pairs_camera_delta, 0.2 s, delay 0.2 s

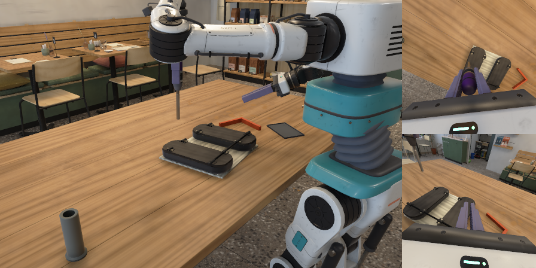R 172 -137 1277, -88 34 34, 20 -39 90, 7. L -75 -174 1037, -1 91 41, 6 -41 91, 32. Base. Camera 565, 0 -92 -40

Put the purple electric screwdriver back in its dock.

R: position x=+0 y=+0 z=+0 rotation rx=+0.0 ry=+0.1 rz=+0.0 grip=+1 | L: position x=-42 y=+30 z=-81 rotation rx=-0.3 ry=-7.3 rz=-3.2 grip=-32 | base forward=+0 left=+0 turn_left=+0.0
